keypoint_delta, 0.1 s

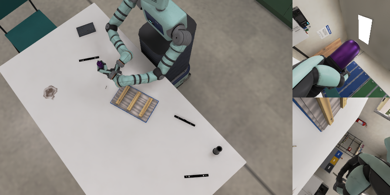R -363 1748 815, -95 29 -13, 14 1 -99, 0, tips 15 34 91, 16 44 92, 6 36 59. L -381 1571 848, -28 -31 91, 94 12 33, 0, tips 31 -52 87, 16 -28 65, 4 -27 62. Base. Camera 1909, -4 94 34, 100 5 0

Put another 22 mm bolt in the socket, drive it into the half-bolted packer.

R500500500500499505501500496t500501500i500499500m500500500 L500500500500502501500502501t498489493i501490477m501490482 B500500500
